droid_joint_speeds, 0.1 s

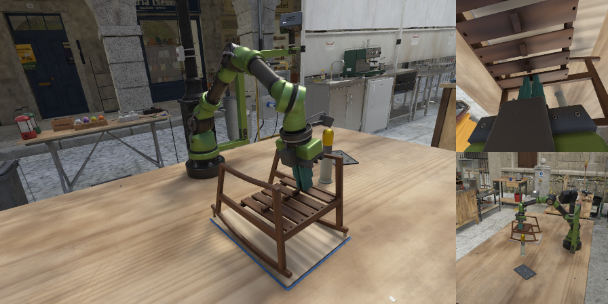R joints -21 41 -31 78 10 86 42, 496 70 129, -3 24 -97, -99 -11 0, 7. Camera 871 -317 416, -84 41 -35, 47 88 -9

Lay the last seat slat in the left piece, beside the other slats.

[0.00, 0.01, 0.01, 0.02, 0.03, -0.04, 0.00, 1.00]
